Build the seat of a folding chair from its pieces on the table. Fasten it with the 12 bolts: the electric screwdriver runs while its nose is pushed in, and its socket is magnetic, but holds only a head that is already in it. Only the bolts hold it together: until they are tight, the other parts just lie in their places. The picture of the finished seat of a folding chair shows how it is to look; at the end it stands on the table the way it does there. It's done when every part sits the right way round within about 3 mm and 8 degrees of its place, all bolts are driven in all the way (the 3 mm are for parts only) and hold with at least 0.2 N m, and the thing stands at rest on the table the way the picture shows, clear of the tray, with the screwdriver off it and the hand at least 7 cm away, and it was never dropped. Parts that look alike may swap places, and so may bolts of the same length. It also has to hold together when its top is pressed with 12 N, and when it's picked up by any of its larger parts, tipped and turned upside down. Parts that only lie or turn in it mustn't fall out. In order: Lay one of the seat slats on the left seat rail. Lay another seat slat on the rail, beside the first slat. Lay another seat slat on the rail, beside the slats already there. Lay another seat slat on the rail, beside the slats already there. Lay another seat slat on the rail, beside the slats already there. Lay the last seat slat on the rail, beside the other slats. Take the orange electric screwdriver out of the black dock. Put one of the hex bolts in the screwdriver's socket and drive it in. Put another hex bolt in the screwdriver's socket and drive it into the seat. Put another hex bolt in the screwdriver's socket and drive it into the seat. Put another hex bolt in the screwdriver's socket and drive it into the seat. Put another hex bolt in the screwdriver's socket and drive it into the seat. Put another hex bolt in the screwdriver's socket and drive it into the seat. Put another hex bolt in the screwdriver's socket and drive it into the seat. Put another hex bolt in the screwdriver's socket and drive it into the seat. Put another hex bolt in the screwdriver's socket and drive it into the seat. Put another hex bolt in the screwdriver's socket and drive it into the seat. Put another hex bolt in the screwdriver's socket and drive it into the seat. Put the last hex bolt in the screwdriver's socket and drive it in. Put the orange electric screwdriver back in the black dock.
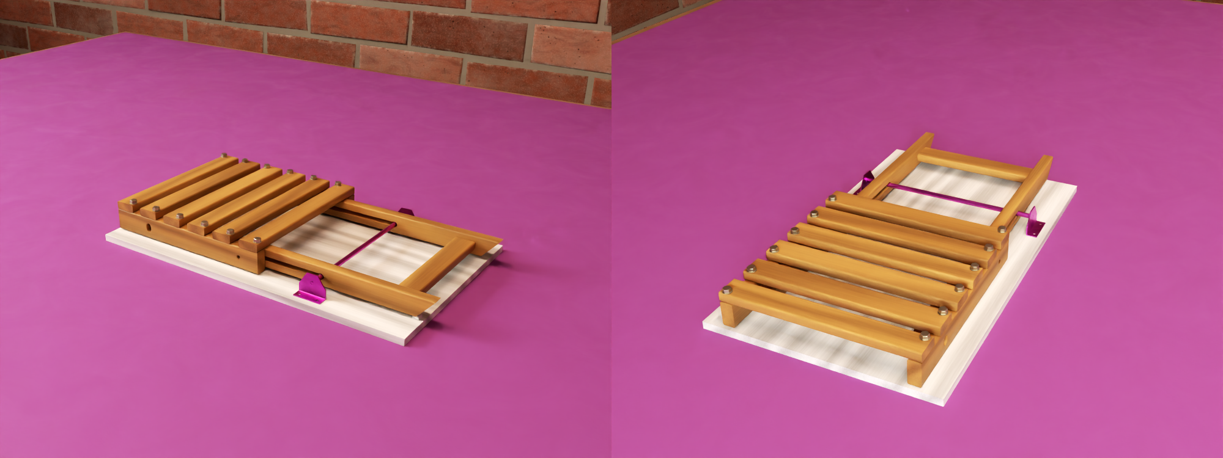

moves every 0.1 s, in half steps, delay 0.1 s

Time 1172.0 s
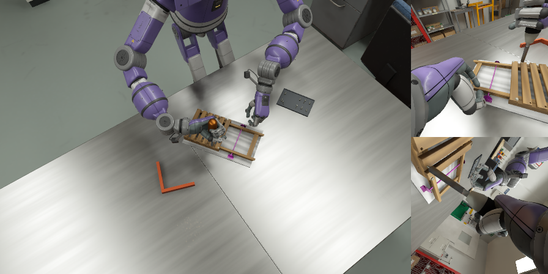C563 R511734364575504434566506575000t535563603i520537570m506536569r490532563e423709437 L537762400458590490477500597003t518466606i518440608m507457574r490460566e589716495

hold
Rt498506496m500509488
hold
R500508500r500512490
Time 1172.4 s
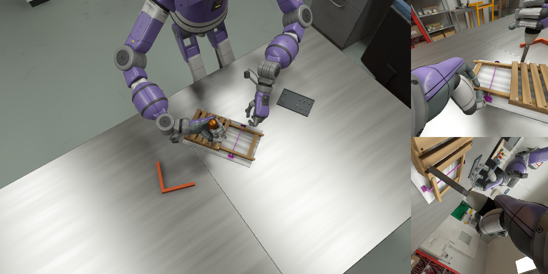C563 R511734364575504434566506575000t535564602i520537570m506536569r491532563e423709437 L537762400458590490477500597003t518466606i518440608m507457574r490460566e589716495

hold
Rt498506496
hold
hold
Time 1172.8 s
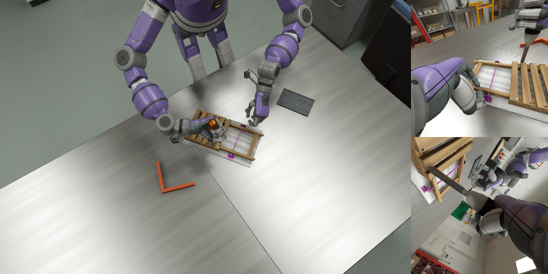C563 R511735364575504434566506575000t535564602i520537570m506536569r491532563e423709437 L537762400458590490477500597003t518466606i518440608m507457574r490460566e589716495

Rt498507496i502509486
R498508500m499509487r499512490
Rt499503498
R500506500t500501499
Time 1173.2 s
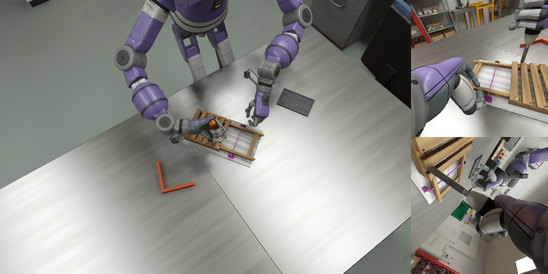C563 R511735364575504434566506575000t535564602i520537570m505536569r491532563e423709437 L537762400458590490477500597003t518466606i518440608m507457574r490460566e589716495

hold
R500508500
Rt499502499
hold
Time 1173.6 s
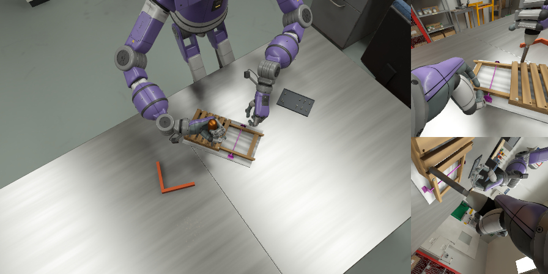C563 R511735364575504434566506575000t535563603i520536570m505536569r491532563e423709437 L537762400458590490477500597003t518466606i518440608m507457574r490460566e589716495

Rm500510488
hold
hold
hold
